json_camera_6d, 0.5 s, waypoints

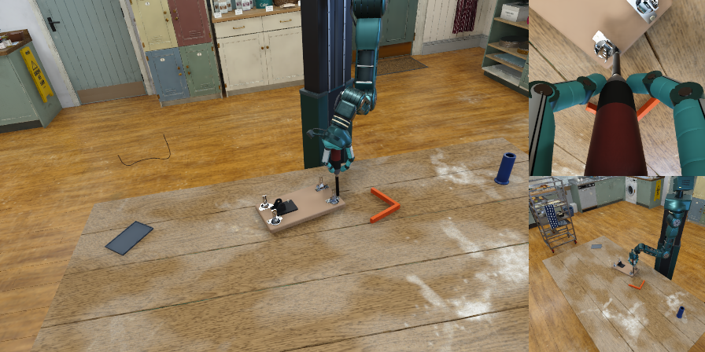R 253 -32 1257, 11 82 56, 82 -40 42, 24, tips 0 -21 152, 17 10 152, -18 10 152. Base. Camera 870, -11 -82 -56
{"arm": {"position": [0.253, -0.032, 1.257], "rotation": [-0.567, -0.414, 0.712, 0.817, -0.396, 0.420], "gripper": 0.024, "thumb": [0.000, -0.021, 0.152], "index": [0.017, 0.010, 0.152], "middle": [-0.018, 0.010, 0.152]}, "base": [0.000, 0.000, 0.000]}

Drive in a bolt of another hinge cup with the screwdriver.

{"arm": {"position": [0.253, -0.033, 1.256], "rotation": [-0.573, -0.406, 0.711, 0.813, -0.393, 0.430], "gripper": 0.009, "thumb": [0.000, 0.001, 0.140], "index": [-0.008, -0.007, 0.134], "middle": [0.009, -0.006, 0.134]}, "base": [0.000, 0.000, 0.000]}
